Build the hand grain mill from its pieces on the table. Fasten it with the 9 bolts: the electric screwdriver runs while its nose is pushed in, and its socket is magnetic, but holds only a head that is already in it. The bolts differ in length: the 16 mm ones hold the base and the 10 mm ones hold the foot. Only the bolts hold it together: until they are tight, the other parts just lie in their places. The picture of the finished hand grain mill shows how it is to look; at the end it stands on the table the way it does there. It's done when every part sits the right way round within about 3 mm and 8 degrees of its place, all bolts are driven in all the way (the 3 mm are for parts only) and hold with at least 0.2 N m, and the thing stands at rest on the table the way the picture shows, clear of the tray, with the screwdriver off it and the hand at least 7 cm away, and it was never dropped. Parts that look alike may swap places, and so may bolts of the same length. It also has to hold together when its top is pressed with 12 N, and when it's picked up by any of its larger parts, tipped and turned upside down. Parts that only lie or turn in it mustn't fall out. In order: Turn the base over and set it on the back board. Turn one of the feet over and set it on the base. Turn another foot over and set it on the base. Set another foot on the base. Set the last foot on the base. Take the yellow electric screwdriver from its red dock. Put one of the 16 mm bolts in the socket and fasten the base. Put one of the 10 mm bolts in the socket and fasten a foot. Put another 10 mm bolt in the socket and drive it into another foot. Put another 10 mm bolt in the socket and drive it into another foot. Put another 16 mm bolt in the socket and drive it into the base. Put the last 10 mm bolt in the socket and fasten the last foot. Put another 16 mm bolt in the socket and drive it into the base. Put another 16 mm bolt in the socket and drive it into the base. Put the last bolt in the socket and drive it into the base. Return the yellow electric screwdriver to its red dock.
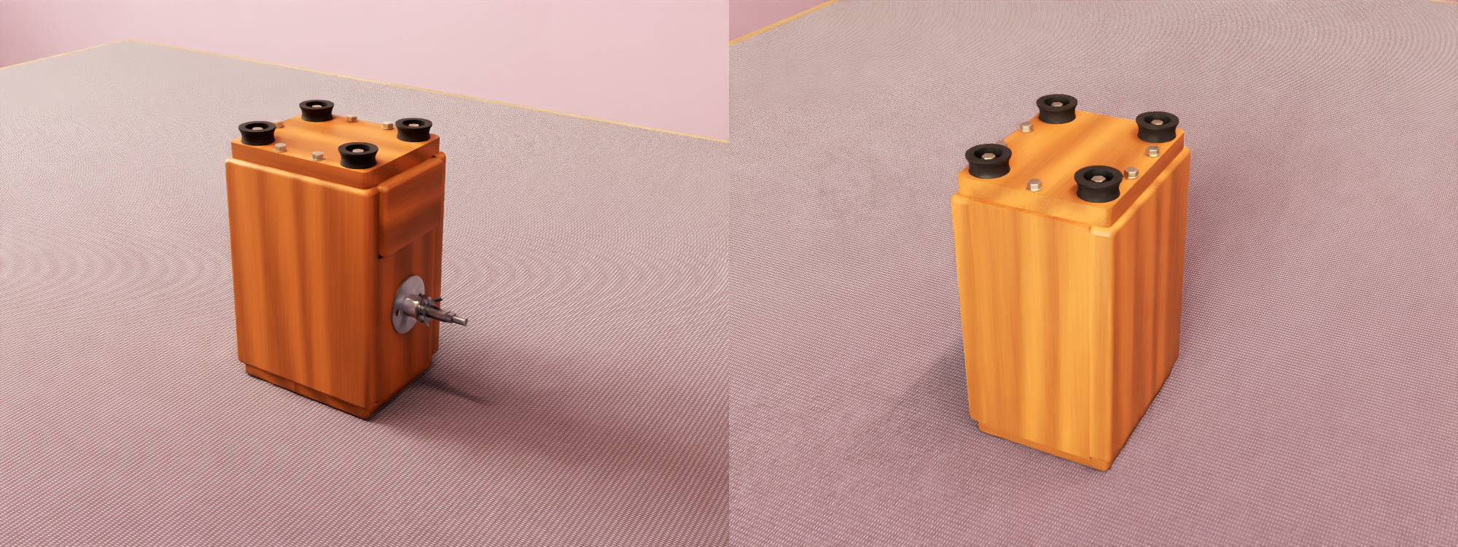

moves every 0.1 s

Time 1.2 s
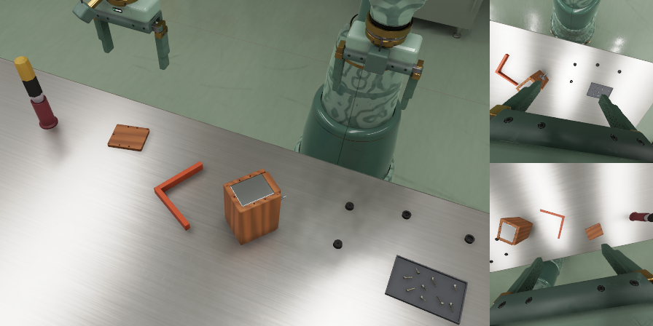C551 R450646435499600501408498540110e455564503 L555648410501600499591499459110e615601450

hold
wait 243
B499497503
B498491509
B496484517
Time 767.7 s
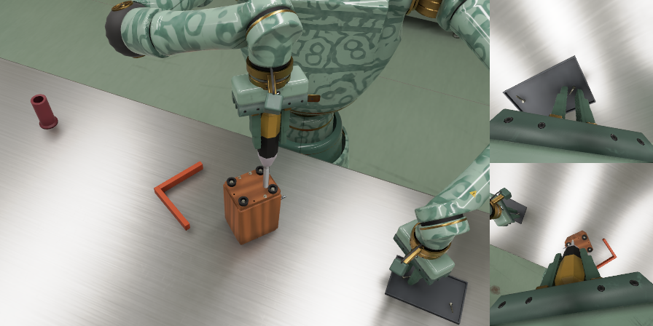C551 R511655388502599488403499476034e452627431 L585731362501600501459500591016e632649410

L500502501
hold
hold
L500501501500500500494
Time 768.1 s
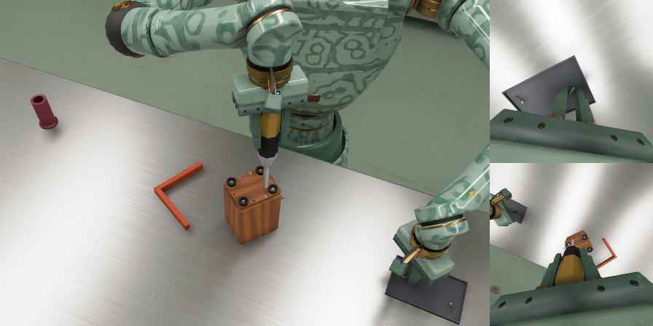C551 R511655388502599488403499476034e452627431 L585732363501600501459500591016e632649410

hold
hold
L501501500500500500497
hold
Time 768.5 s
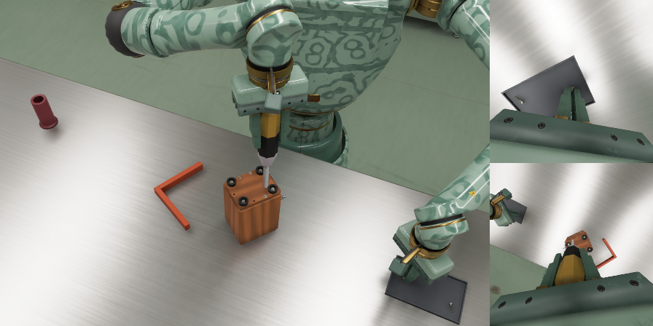C551 R511655388502599488403499476034e452627431 L585732363501600501459500591004e632649410

L501501500500500500497
hold
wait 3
L501501500500500499504
hold
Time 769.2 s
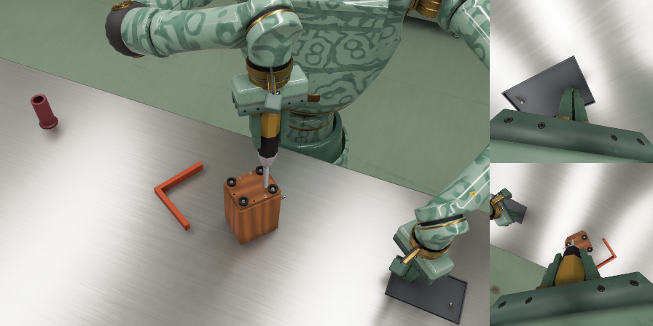C551 R511655388502599488403499476034e452627431 L585732363501600501459500591002e632649410

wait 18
L500501501500500500490
L500499501
L500495501499499501500
L499487501498499503500
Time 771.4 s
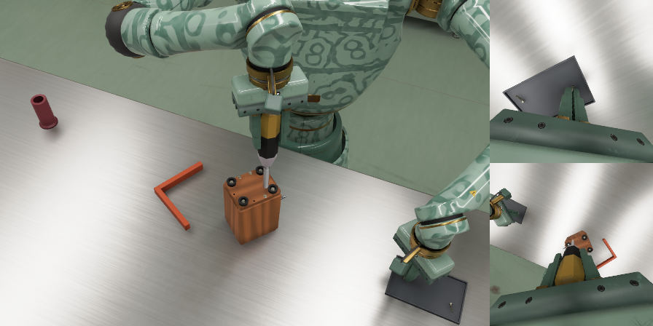C551 R511655388502599488403499476034e452627431 L585730363500600500458500591002e633648410

L497479503497500506500e515488505
L492473507495500510500
L488469510493500514500
L483468515492500516500
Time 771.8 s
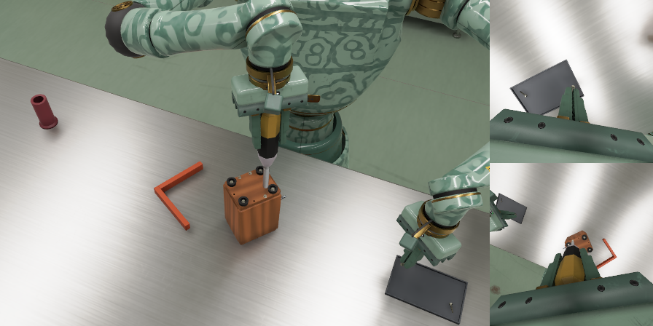C551 R511655388502599488403499476034e452627431 L582719365485598491458501591002e642644414

L480471519492500517500
L476475522492499518500
R501498502 L475478524491500518500
R504497506 L473481527491500518500
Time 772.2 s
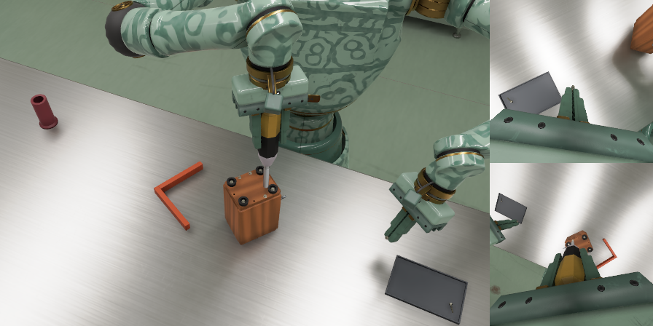C551 R511655388502599488403499476034e452627431 L572709375461590480458502590002e653643421

R509496510 L471483528491500518500e517505516
R515495515 L471485528492500518500
R519495519 L471486527491500518500
R521496522 L471488527491500518500
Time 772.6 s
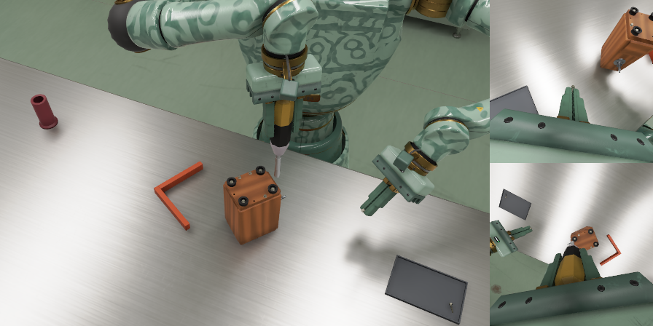C551 R518654395502599487403499476034e453624431 L560703386440574469457502590002e659647427

R522498522 L470488527491500518500
R519500520e510497497 L469489527491500519500
R515502517 L468490526491500519500
R510503512501500500500 L467491525491500518500
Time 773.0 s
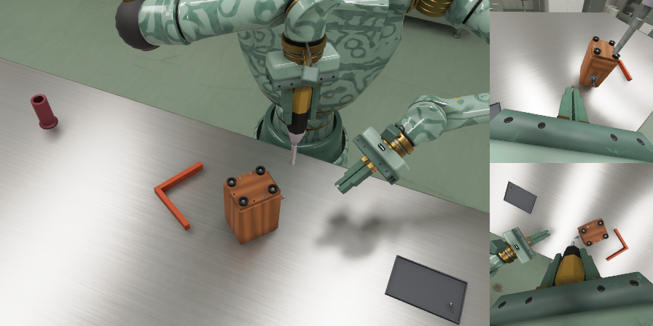C551 R525654402502599488403499476034e457622430 L547699397424552462456502590002e659658431

R506502507 L465492523491500518500
L464492519491500518500
L465493516491499518500
L467494511492499516500
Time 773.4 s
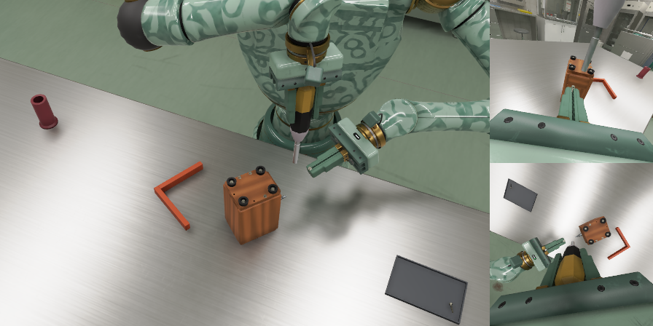C551 R526655403502599488403499476034e458622429 L532696405414527457456501590002e653678436

L473495506493499513500
L481497502495500509500
L488498500497500506500
hold
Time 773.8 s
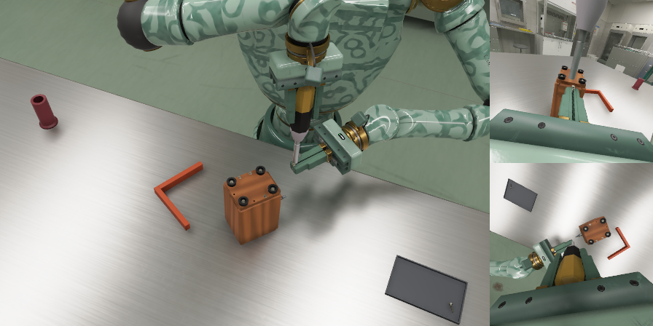C551 R526655403502599488403499476034e458622429 L525695405411513456456501590002e645690441

hold
hold
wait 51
R499500503
R499502505
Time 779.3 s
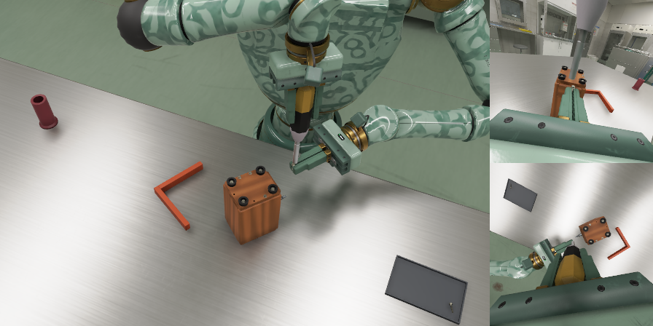C551 R526655403502599488403499476034e458622429 L525695405411513456455501589002e645690442

R499504505
R499505503
R499505502
R499504501
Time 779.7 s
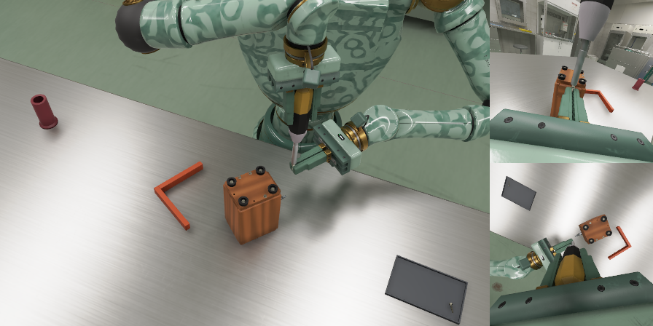C551 R526658404502599488403499476034e457624429 L525695405411513456455501589002e645690442

R500503501
R500503501
R500505501
R500506500 L499497501499500501500
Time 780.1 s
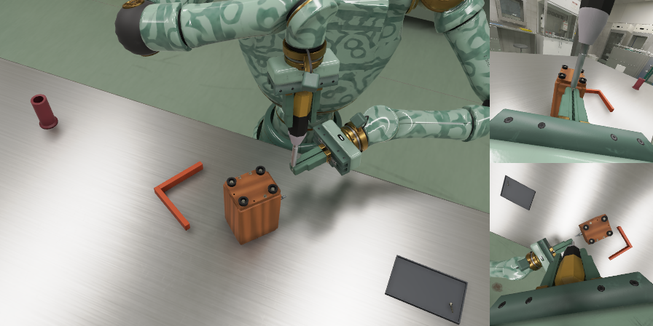C551 R526659404502599488403499476034e456625429 L525695405411514456455501589002e645690442

R500505500 L499497501499500503500
R500504501 L499496501498500504500
L499496500497500506500
L498496500496500508500
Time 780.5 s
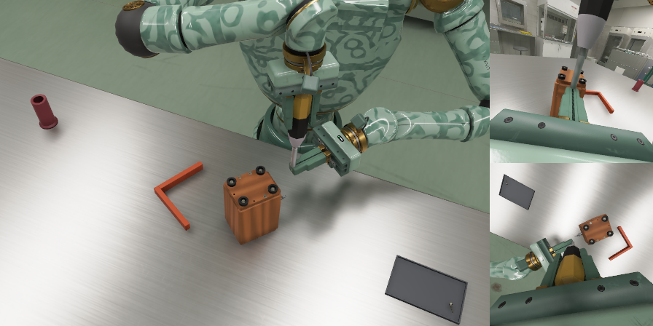C551 R526661404502599488403499476034e456625429 L525695405411510455455501589002e645692444

L499497501496500507500
L499497501497500505500
R501500500 L499497501498500503500
R501498501 L500498501499500502500
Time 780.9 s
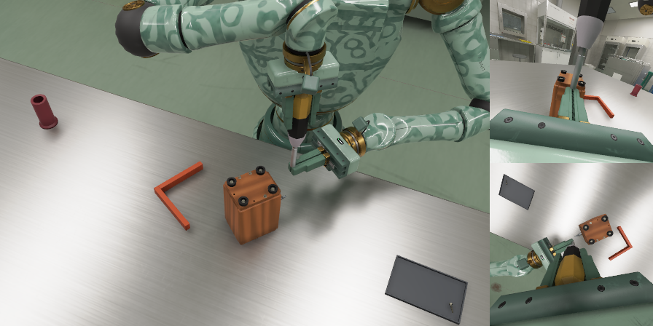C551 R526661404502599488403499476034e456625429 L524695405411502455455501590002e643697450

R501497501
R500497501
R500497500
R500498500
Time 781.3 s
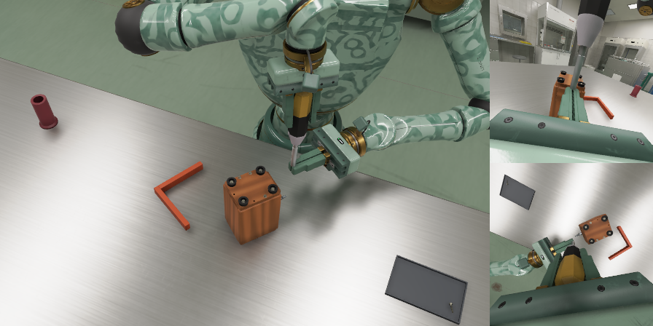C551 R526660404502599488403499476034e456625429 L524695405410501455455501590002e643697450

hold
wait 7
R500498501499501500500
hold
hold
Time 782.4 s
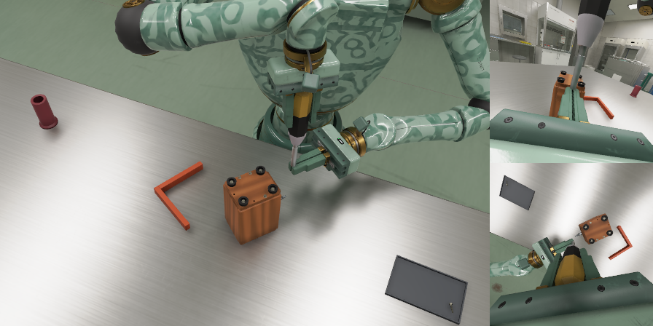C551 R526660405502599488403499477034e456624429 L524695405410501455455501590002e643697451

hold
hold
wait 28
L500500501500500500514
L500500501500500500509
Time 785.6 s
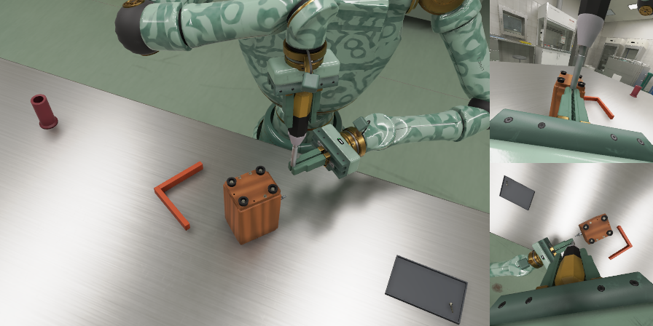C551 R526660404502599488403499477034e456624429 L524695405411501455455501589015e643697451

hold
R500498500
R500497500
R497494496
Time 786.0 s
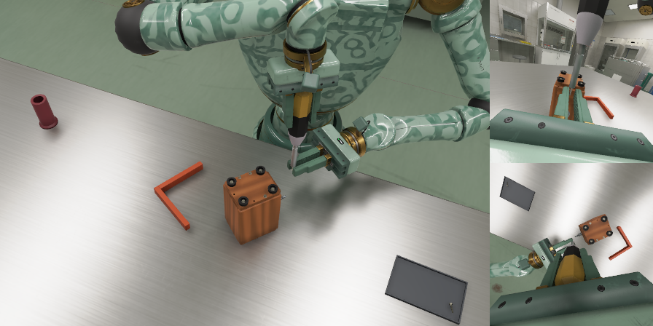C551 R526659404502599488403499477034e456624429 L524695405411501455455501589011e643697451

R493491492
R488490487e496502501 L499498500
R485491482 L499497500500500499496
R482493479 L496494498501500497500
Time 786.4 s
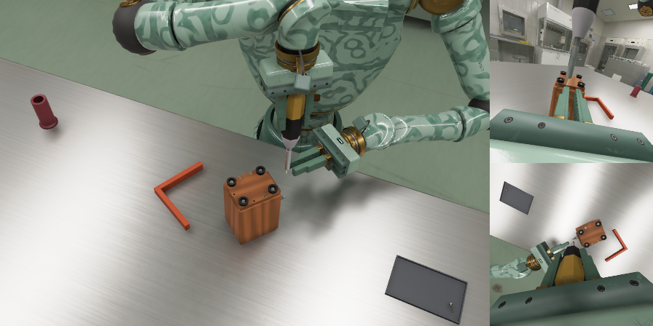C551 R521656399502599488403499477034e455625430 L524694405411501455455501590003e643697450

R481495479 L492491496503500495500
R480497479 L486491493504500493500
R480499479 L481493491505500491500
R480500481 L478497490505500490500
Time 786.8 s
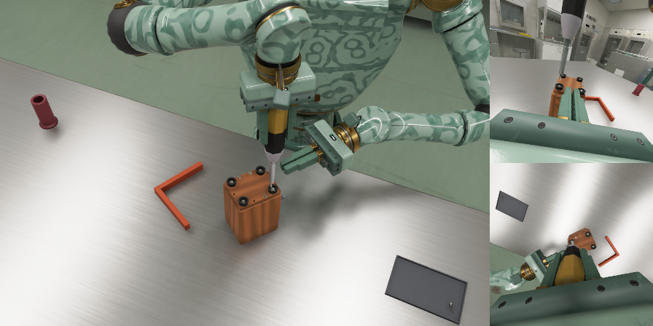C551 R513655390502599488403499477034e452626431 L519691402411512455455500589003e639690436

R481500483 L478501490504501490500
R484499487 L480504491504501491500
R489499492 L485506493503500493500
R495499497 L491507496502500496500
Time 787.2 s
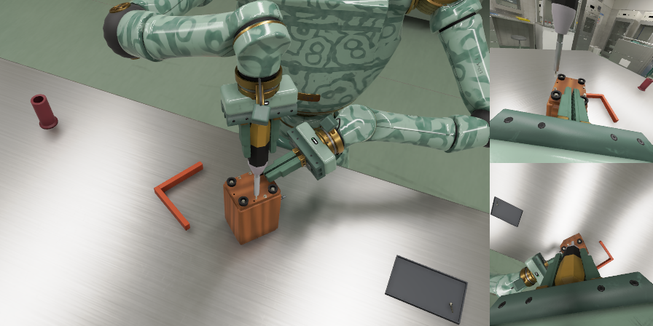C551 R506656384502599488403499477034e450628431 L510693398413525457456501590003e630684425

L496507499
L500508500
L501511501
L501514500
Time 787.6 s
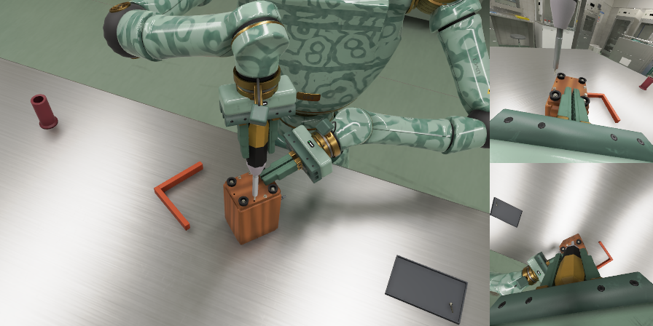C551 R506656384501599488403499477034e450628432 L509694398413524457456501590003e629685426

L501516500
R499499499
R499499499
hold
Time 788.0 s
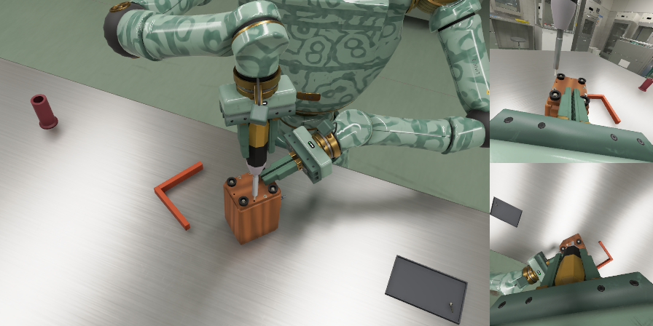C551 R506656384501599488403499477034e450628432 L509694398412522457456501590003e629686427

hold
hold
hold
hold
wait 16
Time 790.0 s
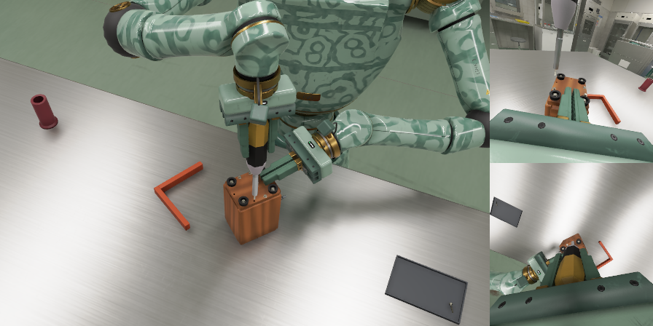C551 R506656384501599488403499477034e450628432 L509694398412522457456501590003e629687427

hold
hold
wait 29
R499500501
R499501503
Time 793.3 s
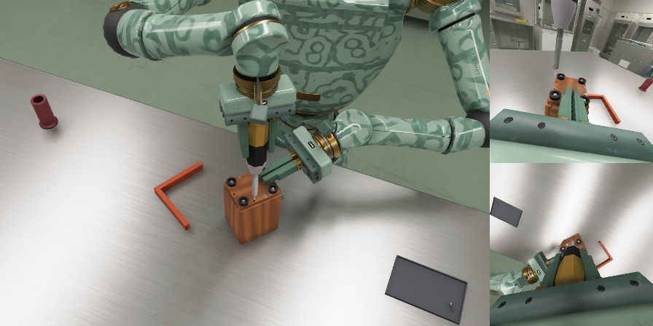C551 R506656384501599488403498477034e450628432 L509694398412522457456501590003e629687427

R499504503e498507500
R499506502
R500506501
R499504500
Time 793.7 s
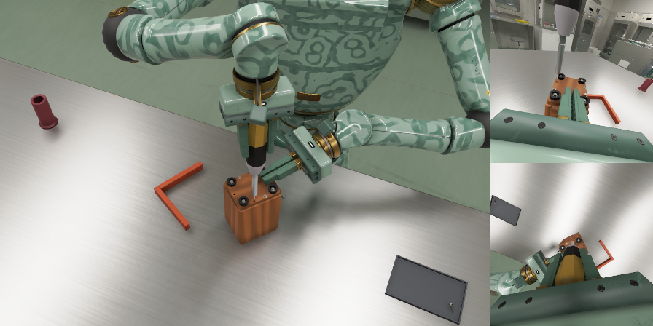C551 R506658386501599488403499477034e449631432 L509694398412522457456501590003e629687427

R499504499
R499503498
R500502499
R500502499
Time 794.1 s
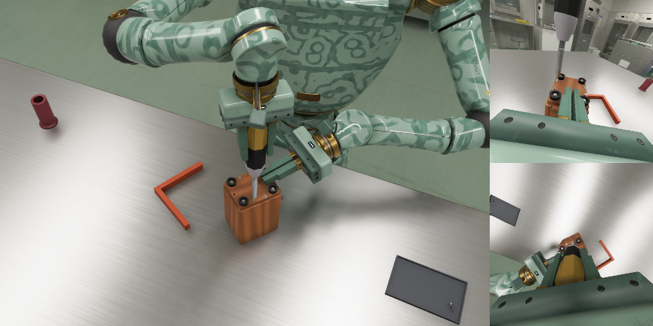C551 R506660386501599488403499477034e449632432 L509694398412522457456501590003e629687427

hold
R500501499
hold
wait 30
R499500499
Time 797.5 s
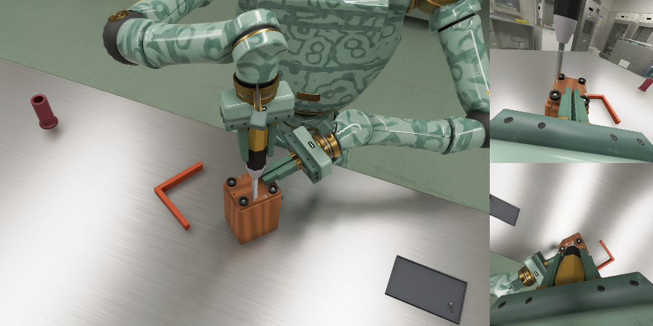C551 R506660386501599488403498477034e449632432 L509694398412522457456501590003e629687427

R499502499
R499503499
R500504499
R500504499
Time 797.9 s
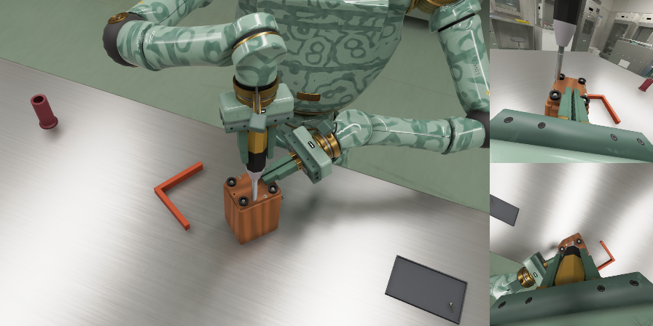C551 R506662386501599488403499477034e449633432 L509694398412522457456501590003e629687427

R500504499
R499503499
R499505499
R499505499
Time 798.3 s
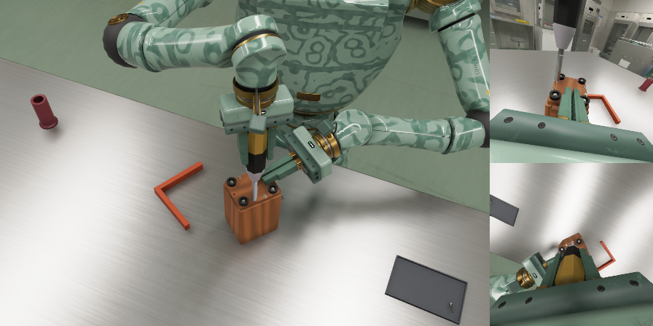C551 R506663386502599487403499477034e448634432 L509694398412522457456501590003e629687427

hold
R500504499
hold
hold
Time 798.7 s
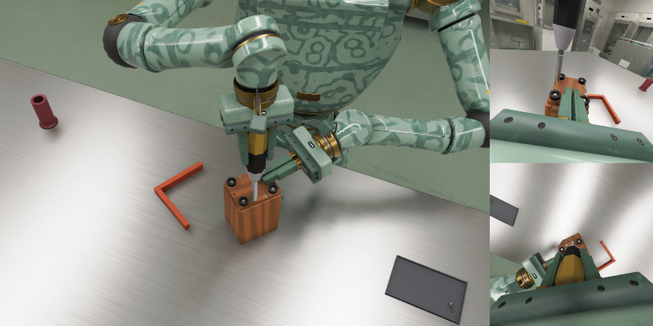C551 R506663386501599487403498477034e448634432 L509694398412522457456501590003e629687427

R499504499
hold
hold
R500504498
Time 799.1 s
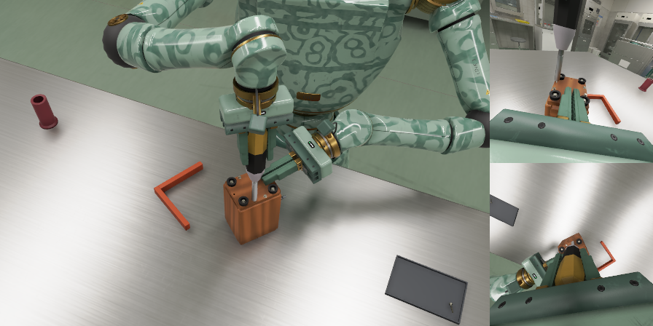C551 R506663386502599487403498477034e448635432 L509694398412522457456501590003e629687427

hold
hold
R499504499
hold
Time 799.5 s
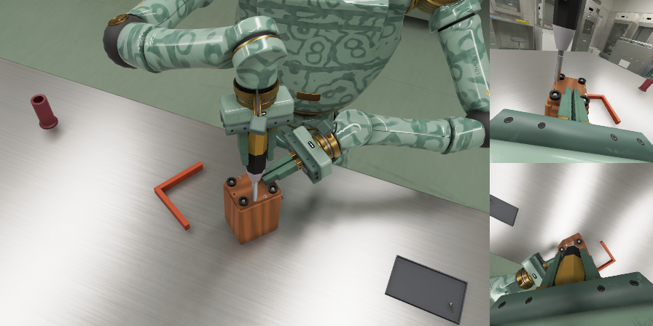C551 R506663386501599487403498477034e448635432 L509694398412522457456501590003e629687427

hold
hold
hold
hold
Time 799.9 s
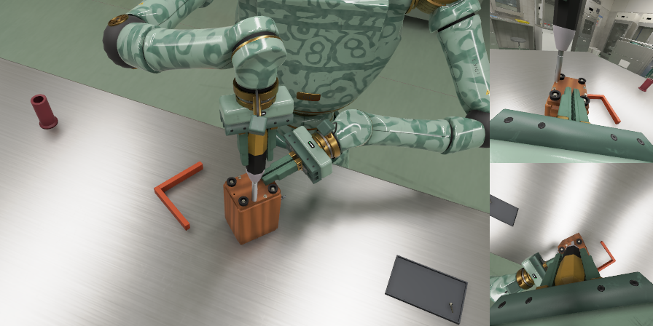C551 R506663386501599487403498477034e448635432 L509694398412522457456501590003e629687427

R499504499
hold
R499505498
hold
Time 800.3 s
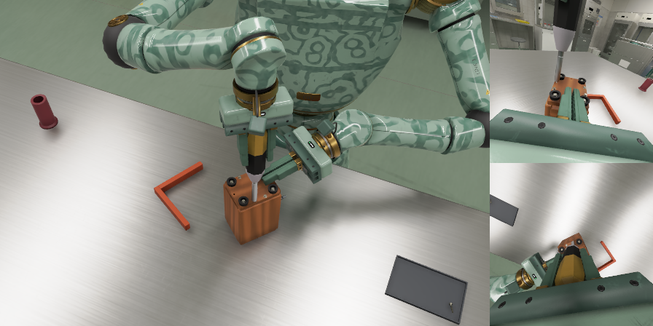C551 R506664386502599487403499477034e448635432 L509694398412522457456501590003e629687427

hold
hold
hold
hold
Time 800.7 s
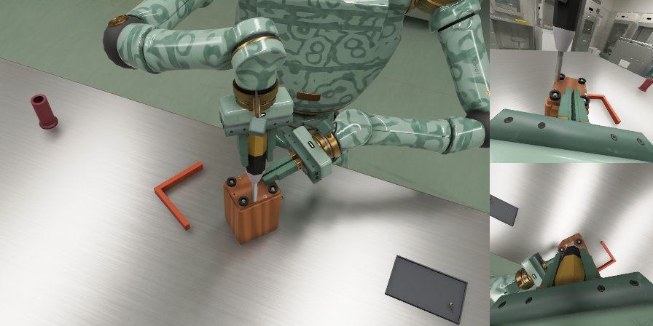C551 R506664386502599488403499477034e448635432 L509694398412522457456501590003e629687427

hold
R500504499
hold
hold
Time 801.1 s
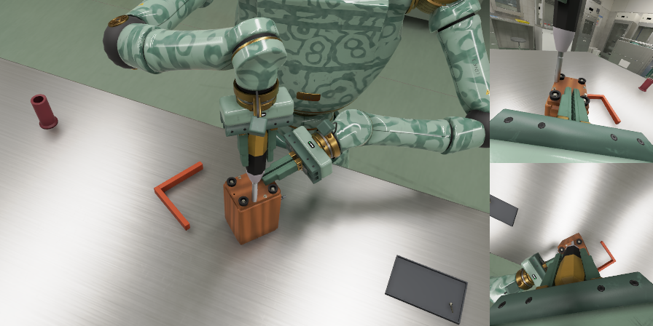C551 R506664386501599487403498477034e448635432 L509694398412522457456501590003e629687427

R499505499
hold
hold
hold
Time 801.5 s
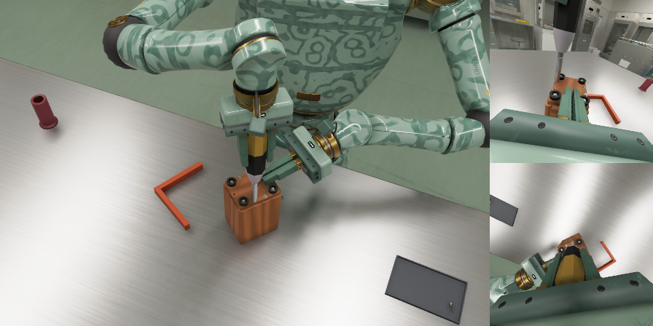C551 R506664386502599487403499477034e448635432 L509694398412522457456501590003e629687427

hold
hold
hold
hold
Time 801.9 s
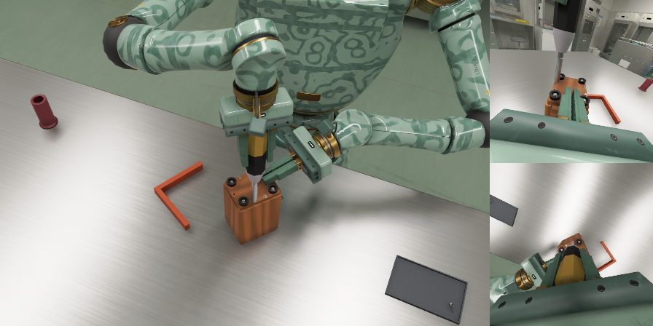C551 R506664386502599487403499477034e448635432 L509694398412522457456501590003e629687427

R500504498
hold
R500504499
hold
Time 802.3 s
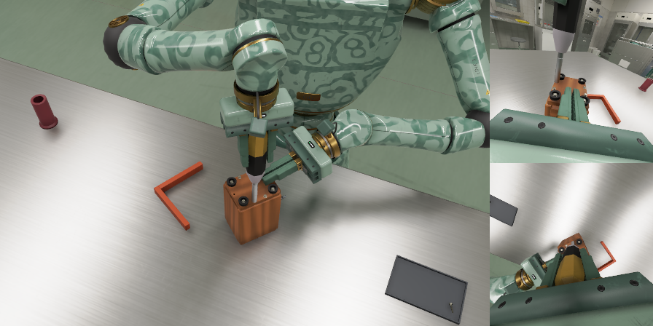C551 R506664386501599487403498477034e448635432 L509694398412522457456501590003e629687427

hold
hold
hold
hold
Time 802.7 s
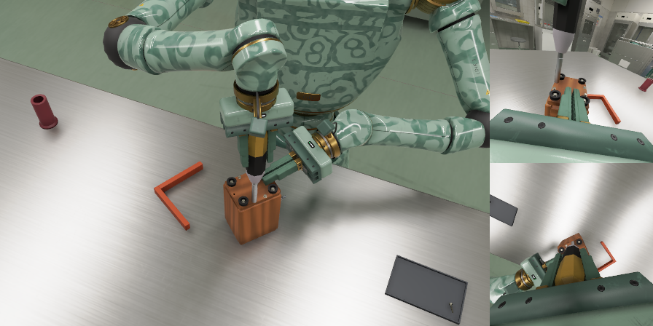C551 R506664386501599487403498477034e448635432 L509694398412522457456501590003e629687427

hold
hold
hold
hold
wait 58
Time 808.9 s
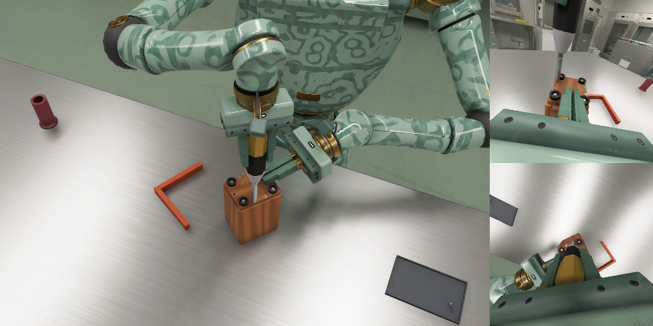C551 R506664386501599487403498477034e448635432 L509694398412522457456501590003e629687427

hold
hold
hold
hold
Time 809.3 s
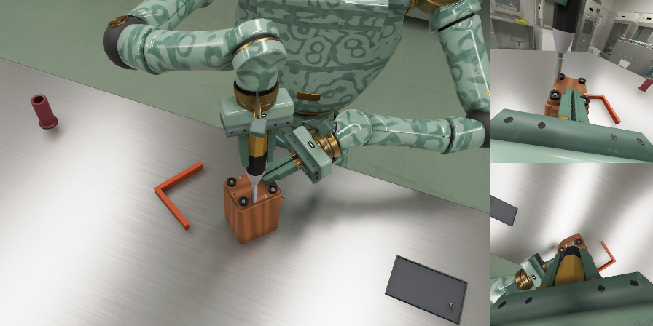C551 R506664386501599487403498477034e448635432 L509694398412522457456501590003e629687427

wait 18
R499503499
R499500499
R500496498
R500491498 L501514500
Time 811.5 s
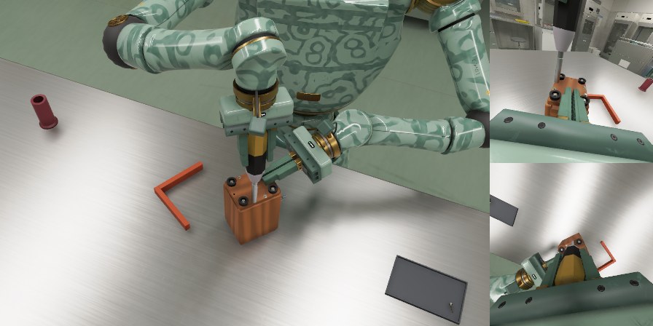C551 R506664386501599488403498477034e448635432 L509694398412522457456501590003e629687427

R500484499 L501512500
R499479500 L501509500
R499481500 L502505500
R500485499 L505500502
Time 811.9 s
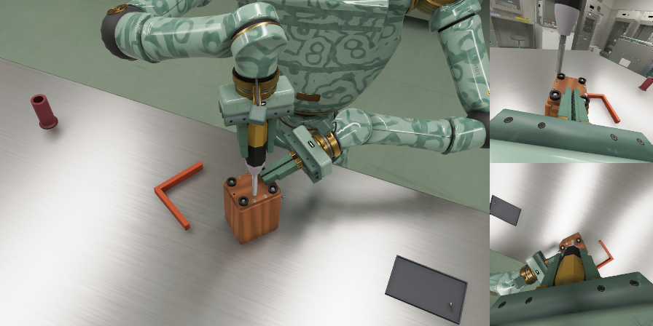C551 R506657386501599488403499477034e449629432 L510694398413524457456501590003e629686426

R500490499 L511494505
L518488510501500498500
R500497501 L526485513502499499500
L532486515504499500500
